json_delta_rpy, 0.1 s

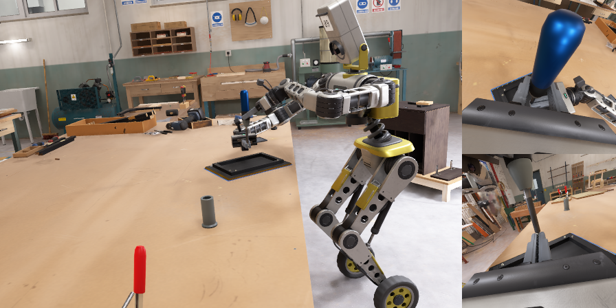R 530 -29 97, 9 100 -1, 100 -9 0, 2. L 530 -20 226, 78 -37 -51, -42 -91 0, 34. Base. Camera 937 1622 521, -19 -95 -26, -97 22 -8

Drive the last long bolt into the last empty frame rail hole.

{"right": {"grip": 0.04}, "left": {"position": {"x": 0.3, "y": -0.1, "z": -0.6}, "grip": 0.22}}
